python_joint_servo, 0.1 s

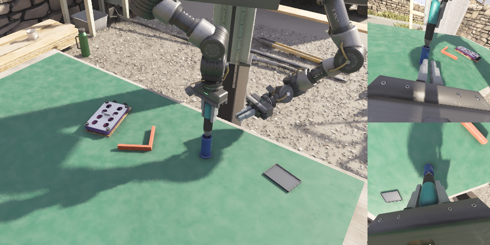R joints 81 -5 -117 86 -63 -7 33, 442 5 192, 0 0 -100, -53 -85 1, 33. L joints 17 36 -109 91 58 6 -145, 323 107 121, 70 -70 -18, -71 -71 0, 7. Torso joints 933. Base. Camera 1385 147 926, -76 -19 -63, -25 97 2
right.servo_j([1.417, -0.084, -2.050, 1.500, -1.098, -0.117, 0.584])
right.gripper.move(0.033)
left.servo_j([0.290, 0.634, -1.910, 1.583, 1.011, 0.111, -2.526])
left.gripper.move(0.007)
torso.move(0.933)
base.move(0.000, 0.000, 0.000)

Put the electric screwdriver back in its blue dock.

right.servo_j([1.391, -0.090, -2.064, 1.469, -1.079, -0.131, 0.562])
right.gripper.move(0.000)
left.servo_j([0.289, 0.634, -1.910, 1.581, 1.012, 0.113, -2.525])
left.gripper.move(0.009)
